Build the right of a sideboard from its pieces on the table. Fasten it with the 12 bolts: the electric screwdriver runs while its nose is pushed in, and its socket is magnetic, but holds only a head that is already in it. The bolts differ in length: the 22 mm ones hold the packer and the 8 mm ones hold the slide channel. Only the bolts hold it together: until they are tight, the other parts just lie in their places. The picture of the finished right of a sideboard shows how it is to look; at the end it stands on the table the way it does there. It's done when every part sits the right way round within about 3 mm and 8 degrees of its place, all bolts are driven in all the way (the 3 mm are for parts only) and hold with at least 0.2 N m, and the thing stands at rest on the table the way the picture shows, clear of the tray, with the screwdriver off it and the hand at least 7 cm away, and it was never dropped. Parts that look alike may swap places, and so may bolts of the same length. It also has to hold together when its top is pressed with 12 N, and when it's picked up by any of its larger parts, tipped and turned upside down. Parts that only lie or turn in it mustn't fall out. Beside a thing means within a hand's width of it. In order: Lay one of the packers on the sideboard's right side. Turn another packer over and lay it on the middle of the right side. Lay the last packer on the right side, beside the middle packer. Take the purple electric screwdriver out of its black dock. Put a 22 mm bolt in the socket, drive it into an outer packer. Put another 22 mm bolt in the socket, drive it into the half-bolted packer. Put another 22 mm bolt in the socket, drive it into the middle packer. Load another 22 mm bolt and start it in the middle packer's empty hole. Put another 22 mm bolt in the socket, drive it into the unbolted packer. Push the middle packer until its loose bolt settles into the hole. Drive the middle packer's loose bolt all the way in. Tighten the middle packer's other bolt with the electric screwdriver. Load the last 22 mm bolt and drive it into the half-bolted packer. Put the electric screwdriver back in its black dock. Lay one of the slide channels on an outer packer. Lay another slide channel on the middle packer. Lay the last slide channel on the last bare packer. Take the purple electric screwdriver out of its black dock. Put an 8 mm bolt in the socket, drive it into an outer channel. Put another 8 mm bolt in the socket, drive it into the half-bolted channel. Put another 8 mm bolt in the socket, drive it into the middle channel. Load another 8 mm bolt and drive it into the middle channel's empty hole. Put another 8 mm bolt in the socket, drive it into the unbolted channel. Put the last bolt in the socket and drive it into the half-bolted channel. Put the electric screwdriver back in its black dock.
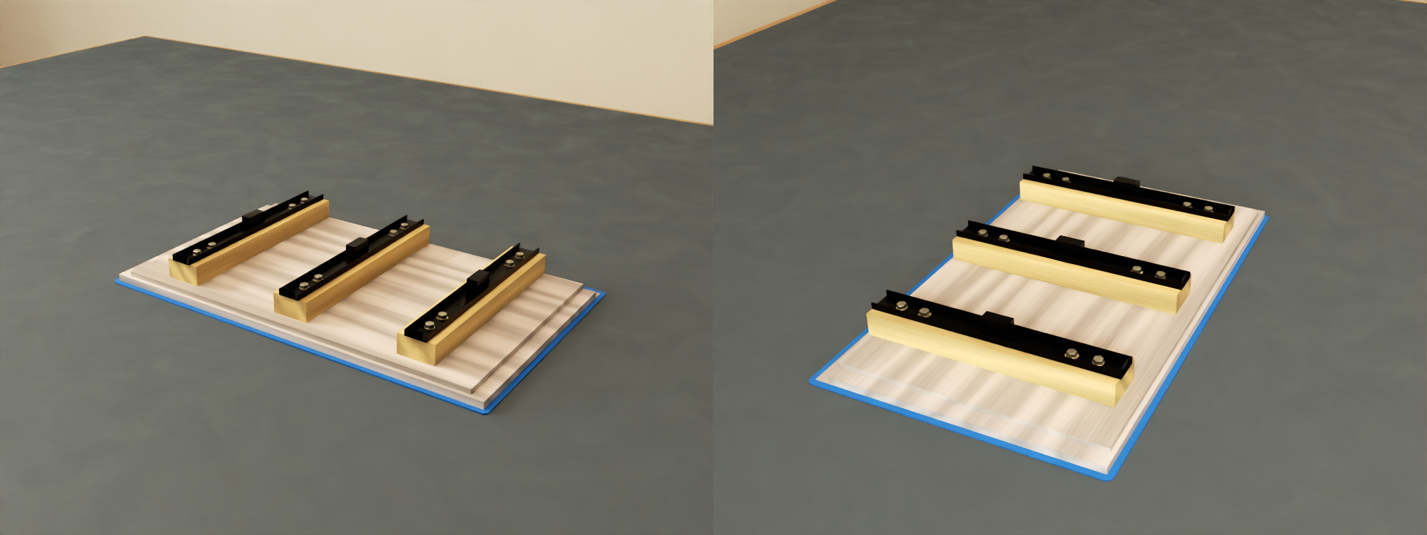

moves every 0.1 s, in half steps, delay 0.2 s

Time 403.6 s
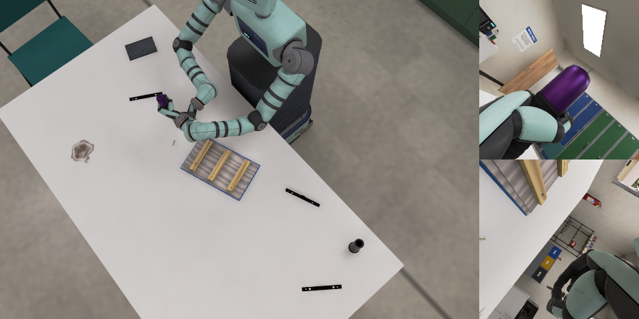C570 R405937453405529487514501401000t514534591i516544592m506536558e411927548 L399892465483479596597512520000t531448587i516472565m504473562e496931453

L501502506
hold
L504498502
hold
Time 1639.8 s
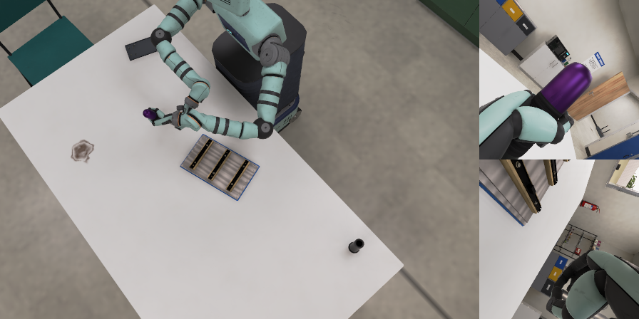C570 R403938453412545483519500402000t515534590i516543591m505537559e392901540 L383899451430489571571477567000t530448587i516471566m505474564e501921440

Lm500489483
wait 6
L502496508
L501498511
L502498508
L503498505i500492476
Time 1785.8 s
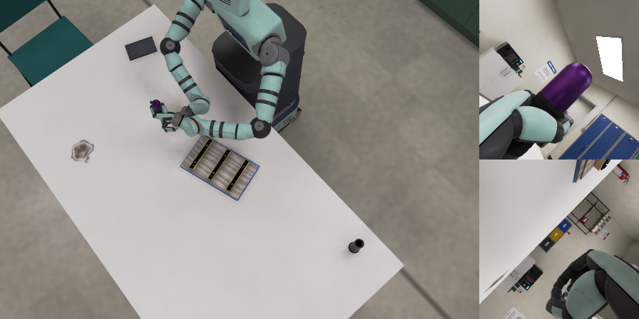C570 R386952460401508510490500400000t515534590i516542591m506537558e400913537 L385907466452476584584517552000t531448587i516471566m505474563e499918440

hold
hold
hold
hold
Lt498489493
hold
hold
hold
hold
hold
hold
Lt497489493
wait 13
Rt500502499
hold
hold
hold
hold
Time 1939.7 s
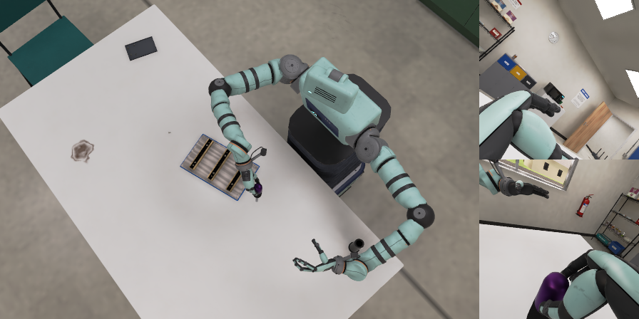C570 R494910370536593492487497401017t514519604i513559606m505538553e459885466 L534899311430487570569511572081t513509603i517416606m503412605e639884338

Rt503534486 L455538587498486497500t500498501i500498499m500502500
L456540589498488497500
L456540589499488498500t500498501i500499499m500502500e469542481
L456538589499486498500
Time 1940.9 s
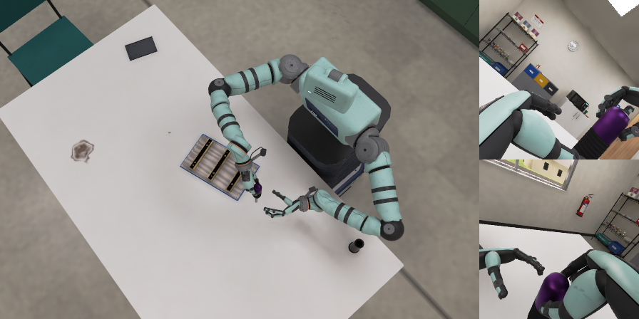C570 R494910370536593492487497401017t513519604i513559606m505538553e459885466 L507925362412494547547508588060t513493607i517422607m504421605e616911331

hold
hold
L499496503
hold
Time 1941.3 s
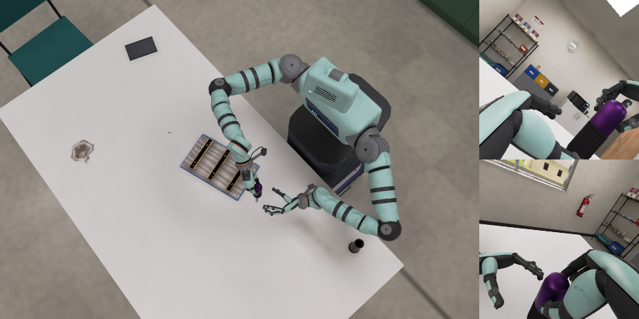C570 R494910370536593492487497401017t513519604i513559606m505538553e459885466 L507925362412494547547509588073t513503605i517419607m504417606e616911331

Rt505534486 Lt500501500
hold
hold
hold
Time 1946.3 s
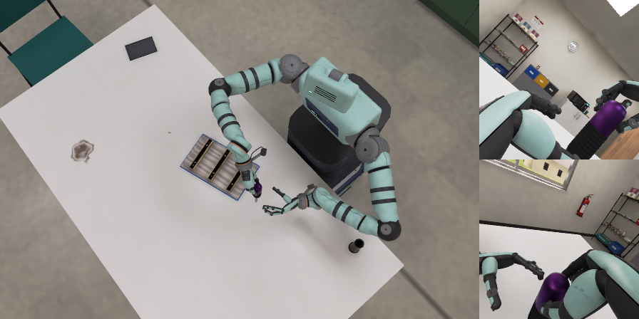C570 R494910370536593492487497401017t512519604i512559605m505538553e459885466 L507925362412494547547509588075t513505605i517418606m504417605e616911331

hold
hold
hold
Rt505534486
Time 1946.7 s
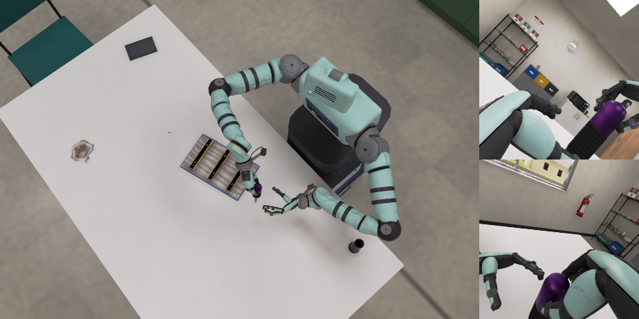C570 R494910370536593492487497401017t511519604i512559605m505538553e459885466 L507925362412494547547509588075t513505605i517418606m504417605e616911331

hold
hold
hold
hold
hold
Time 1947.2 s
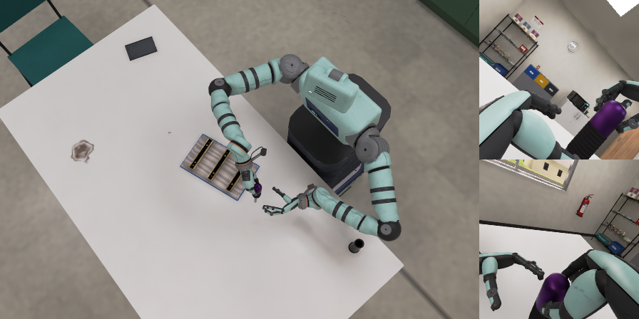C570 R494910370536593492487497401017t511519604i512559605m505538553e459885466 L507925362412494547547509588075t513505605i517418606m504417605e616911331

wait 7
Rt506534486
hold
hold
hold
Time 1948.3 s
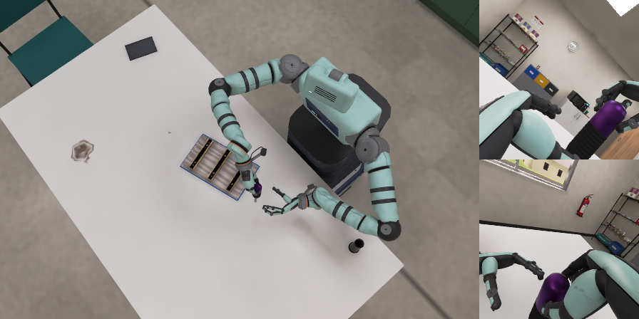C570 R494910370536593492487497401017t512519604i512559605m505538553e459885466 L507925362412494547547509588075t513505605i517418606m504417605e616911331

Rt504534486
hold
Rt503534486
hold
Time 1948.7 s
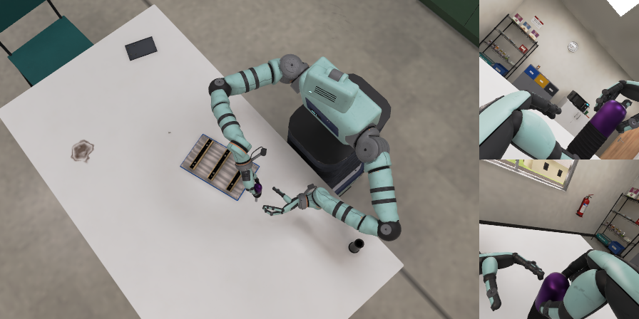C570 R494910370536593492487497401017t513519604i512559605m505538553e459885466 L507925362412494547547509588075t513505605i517418606m504417605e616911331

hold
hold
hold
hold
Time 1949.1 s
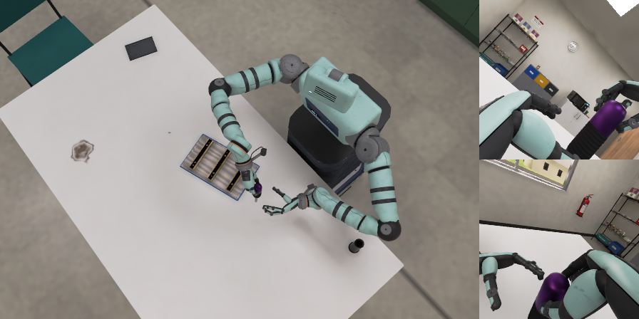C570 R494910370536593492487497401017t512519604i512559605m505538553e459885466 L507925362412494547547509588075t513505605i517418606m504417605e616911331

hold
hold
hold
hold
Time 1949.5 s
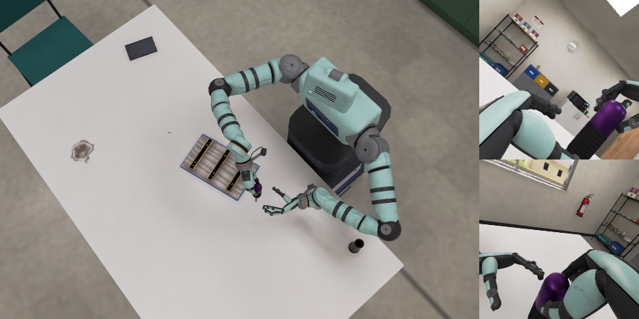C570 R494910370536593492487497401017t512519604i512559605m505538553e459885466 L507925362412494547547509588075t513505605i517418606m504417605e616911331

hold
Lt500499500i500496499m500501500
L492496507502500499500m500500499
L482494513505500497500t500492501i500501500m500503500
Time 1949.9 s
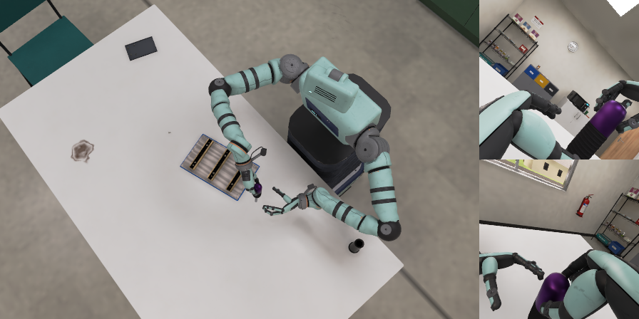C570 R494910370536593492487497401017t512519604i512559605m505538553e459885466 L507925362412494547547509588075t513505605i517418606m504417605e616911331

L469494518506500494500t500481502i500510502m500506500
L458492524507500492500t501476500i500514502m500508500
L456492525507500492500t501473497i500517501m500510499
L460492523506500494500i500513500m500508500
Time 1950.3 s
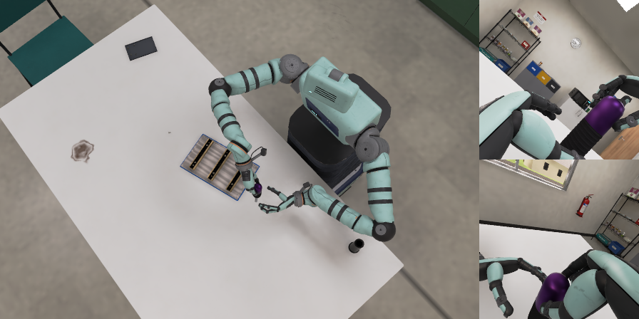C570 R494910370536593492487497401017t512519604i512559605m505538553e459885466 L500924365412495547547503588053t513489606i517424608m504422605e608912331

L463492523t499512499i501499497m500504500
L461492524t500519500
L463494523t500527499i500489497m500495500
L467496519t500506499i500499499m500501500
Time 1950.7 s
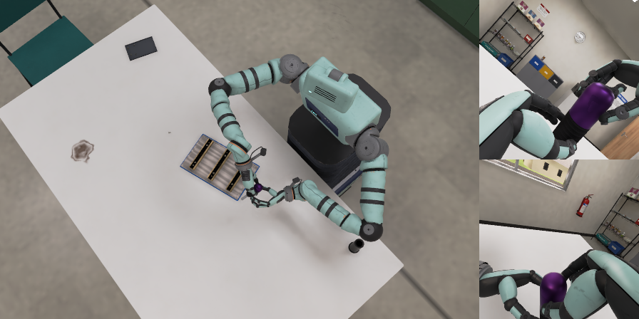C570 R494910370536593492487497401017t511519604i512559605m505538553e459885466 L492923370412496547547499588039t513482605i518433606m504429605e600913331

L474494515t500499500i500501500m500501500
L482494513t500497500i500504500
L488494511t500495500i500504500m500504500
L493496508t500497500m500501500
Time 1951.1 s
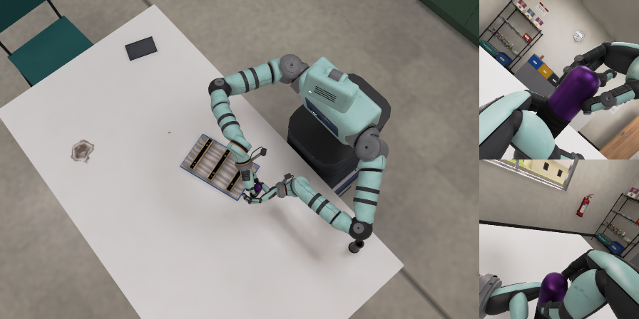C570 R494910370536593492487497401017t511519604i512559605m505538553e459885466 L484923373412496547547499588052t513494604i518429605m504429605e590916333

L497496506t501486500i500509500m500504500
Lt502475496i499516498m500508499
Lt502475495i499515498m500510498
Lt499508501i500493501m500499501
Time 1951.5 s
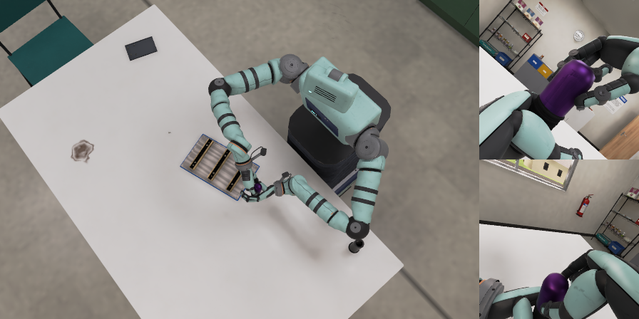C570 R494910370536593492487497401017t512519604i512559605m505538553e459885466 L483923374412496547547499588040t513486604i518436605m504432605e589916333

Lm500495501
hold
Lt500506500i500501499m500498500
Lt506491498i500520490m500511496
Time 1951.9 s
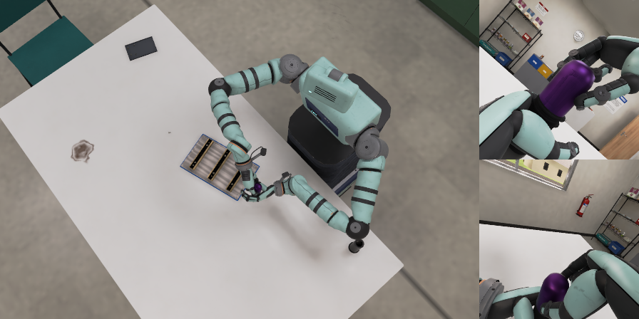C570 R494910370536593492487497401017t512519604i512559605m505538553e459885466 L483923374412496547547499588041t513487605i517433605m504433605e589916333

Rt505534486 Lt511477495i500534469m501529479
Lt514466487i500526455m501533458
Lt510469485i500510460m501520456
Lt506478486i500499478m500506473
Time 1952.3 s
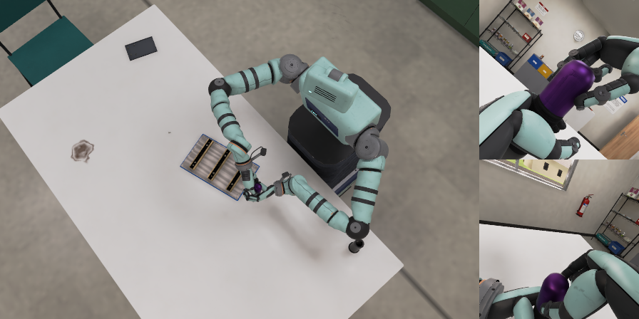C570 R494910370536593492487497401017t512519604i512559605m505538553e459885466 L483923374412496547547499588003t520474602i518462586m503454593e589916333

Lt502487489i500498483m500500486
Lt501491493i500497482m500499485
Lt499489492i500496481m500499483
Lt500489492i500495480m500498482
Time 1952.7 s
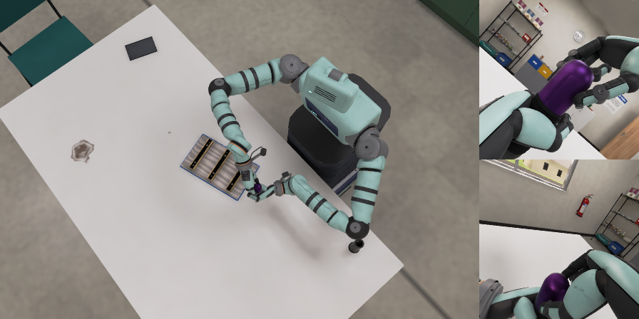C570 R494910370536593492487496401017t513519604i512559605m505538553e459885466 L483923374412497547547499588000t528453590i517467570m505468570e589916333

Lm500497481
Lt501489493i501494480m500496480
Lt501489493i501492480m500495479
Rt502534487 Lt501489493i501492479m500494479
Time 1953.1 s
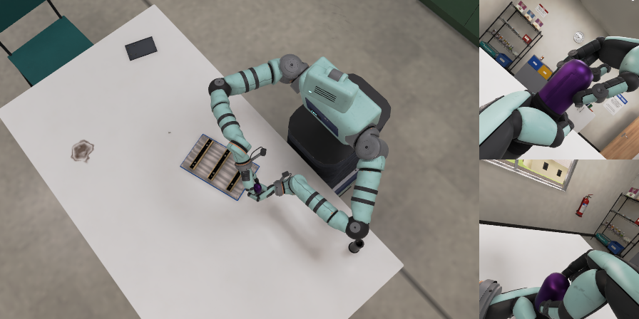C570 R494910370536593492487497401017t514519604i512560605m505538553e459885466 L483923374411496546546500589000t528451588i517468569m505469568e588916334

Lt501488493m500493478
Rt502533487i507465484 Lm500492477
Lt500488492i501493478
Lt500487492
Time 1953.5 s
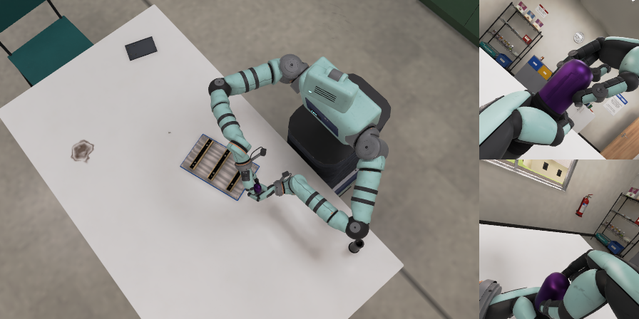C570 R494910370536593492487497401017t514520604i512560605m505538553e459885466 L483923374411496546546500589000t529450588i517468568m505470567e589917334

Lt499486491i501493478
Rt501532487 Lt499486491i501493477m499492476
Lt499485490m499492477
Lm499492476
Lt499484489i501493476
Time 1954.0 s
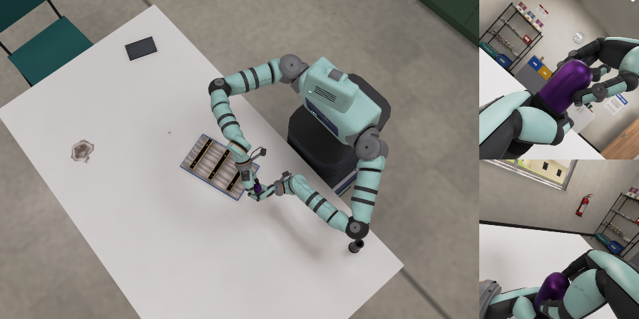C570 R494910370536593492487497401017t514520604i512560605m505538553e459885466 L483923374411496546546500589000t529449588i517469568m504470567e588917334

Lm500492475
Lt499486491
Rt500532487 Li500494475
hold
Ri507464483 Li500494474m500491475
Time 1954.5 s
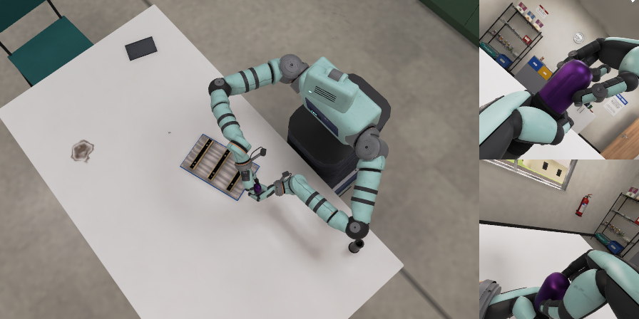C570 R494910370536593492487497401017t514520604i512560605m505538553e459885466 L483923374411496546546500589000t529449588i517469567m504471566e588917334

Li500494475
hold
Lm500491475
Li501494474
Rt499532487 Li501494475
Lt498486490
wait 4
Lt499487491
hold
R505498504t498526491i505470488
Rt499511498i502488498 Lt499487492
R505496504t500499500i499500500
Ri499501500
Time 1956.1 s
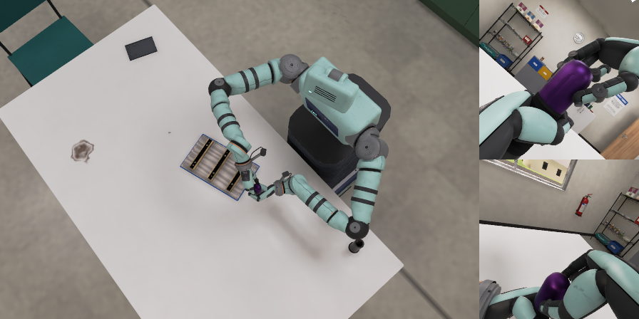C570 R494910370536593492487497401017t514520604i513561606m505538553e459885466 L484923374411496546546500589000t529449587i517470567m505472566e589917334

Rt500498500 Lt498487492m500491475
Rt500497500i501500500 Li500494475
Rt500494500i501503500m500500501
Rt499490500i501508499m500501503
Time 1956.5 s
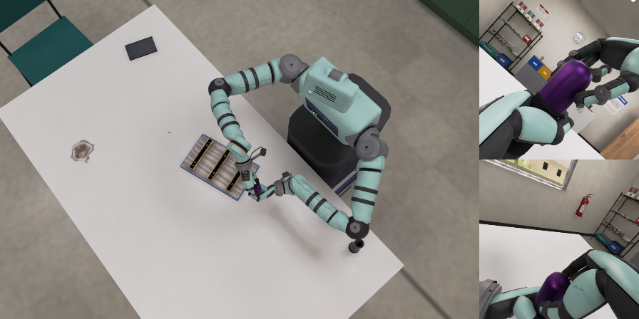C570 R494910370536593492487497401020t514518605i511564606m505538553e459885466 L483923374411496546546500589000t529449588i517470567m505472565e589917334

Rt499487500i501515499m500499507 Lt499487491
Rt499488500m500499505
Ri500506500m500499509 Lm500490475
Rm500500509
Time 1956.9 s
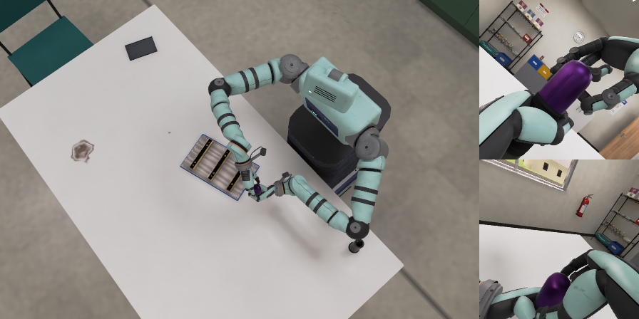C570 R494909370536593492487496401037t513507605i512576605m505537557e459885466 L483923374412495547547499588000t529449588i516470567m505472565e589917334

R504498502i500498500
R504476502m500502506 Lt498488492
R505450502m499502505
R504434502m500501500 Lt498488493
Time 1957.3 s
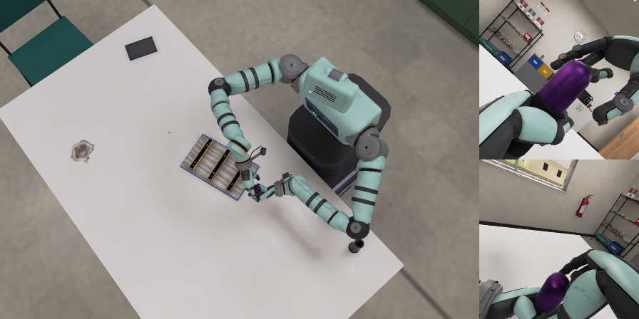C570 R494909370536593492487496401043t513501605i513578605m506535563e459885467 L483923374412495547547498588000t529449587i516470567m505472565e589917334

R504432502m500500497
R501454502m500500496 Lm499490475
R501482502
hold
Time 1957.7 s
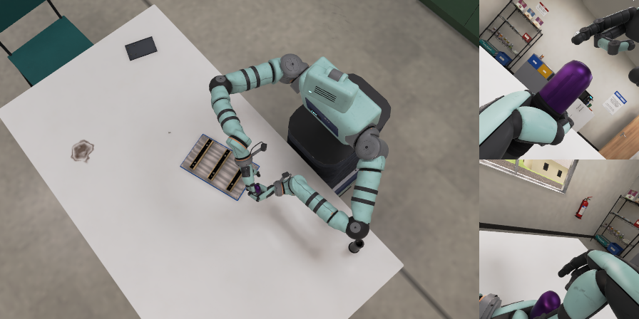C570 R495895370536593492488496401043t513501605i513577605m505537565e461877465 L483923374412496547547499588000t529449588i516470567m505472565e589916334

L501496502m500490475
Lt499488493
Li501493475
hold
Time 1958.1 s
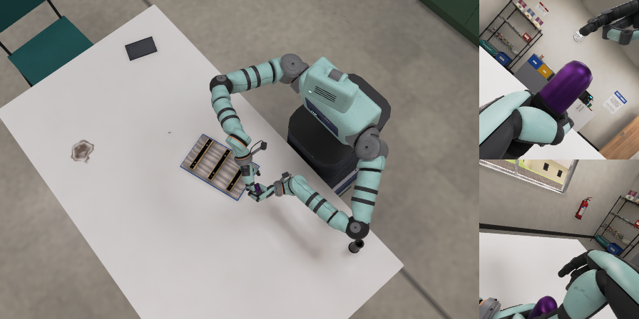C570 R495895370536593492487497401043t513501605i513577605m505537563e461877465 L483923374412496547547499588000t529450589i517470567m504473565e589916333

hold
Lm500490475
hold
hold
hold
hold
hold
hold
hold
Lt498488492
Li500493475
hold
hold
hold
hold
Lt499488493m501490475
hold
hold
Li501493475m500490475
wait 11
Lm499490475
Lt498488492
Li500493475
Lm500490475
hold
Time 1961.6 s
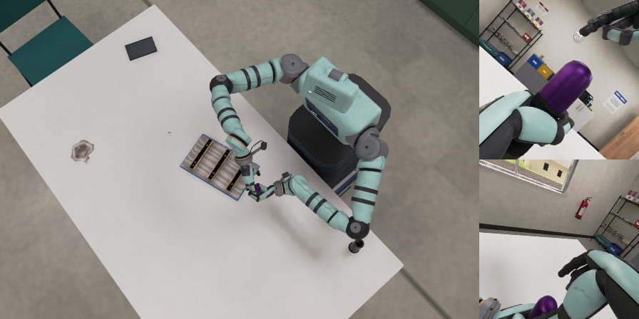C570 R494895370536593492487497401043t513501605i513577605m505537563e461877465 L483923374412496547547499588000t529449588i516470567m504473565e589916333

hold
hold
hold
hold
Lt498488493
Li501493475
hold
Lt499488493
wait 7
Lm501490475
hold
hold
Lm500490475
hold
hold
hold
hold
hold
Li500493475
hold
hold
hold
hold
Lm499490475
Lt498487492
hold
Lm500490475
hold
hold
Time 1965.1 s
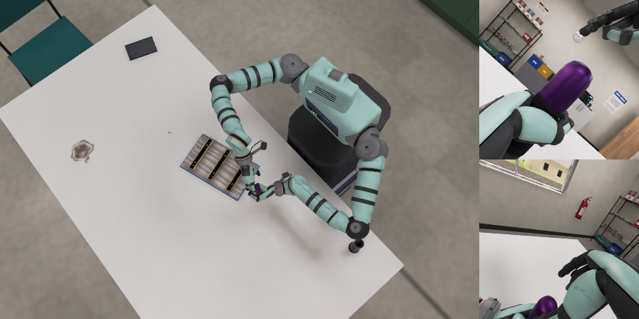C570 R494895370536593492487497401043t513501605i513577605m505537563e461877465 L483923374412496547547499588000t529449588i517470567m505473565e589916333

Li501493475
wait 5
Lt498487491
hold
hold
Lm501490475
hold
hold
Lt499488493m500490475
hold
hold
hold
Lt498488492
hold
hold
hold
Lt498488493
hold
hold
Lt498488493
hold
Li500493475
Lm499490475
hold
hold
Lm500490475
hold
